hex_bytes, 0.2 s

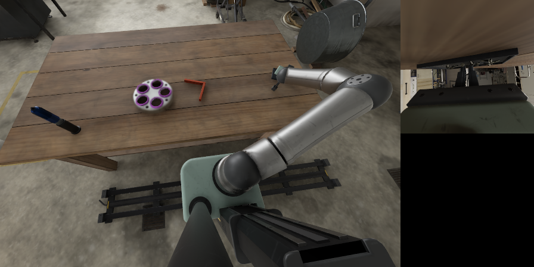R 545 615 693, 51 52 68, -80 0 60, 6. Base. Camera 633, 0 91 40, 100 0 0

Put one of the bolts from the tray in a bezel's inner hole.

7AD7FB7C8800800800FEE800800800
